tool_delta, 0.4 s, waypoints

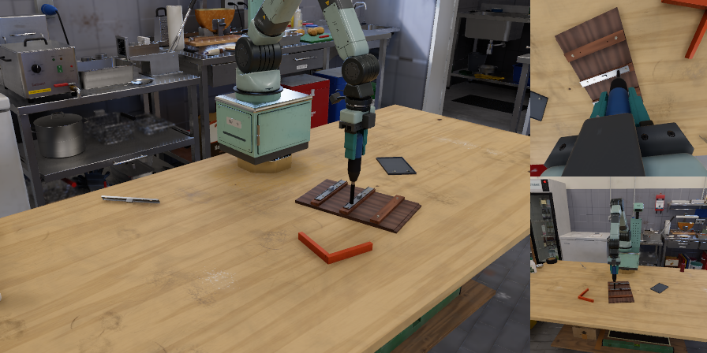R 244 470 1258, 1 100 0, -70 1 -72, 36. Camera 647, 0 40 92, 100 0 0

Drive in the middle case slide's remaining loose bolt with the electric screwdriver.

R499501503500499500464
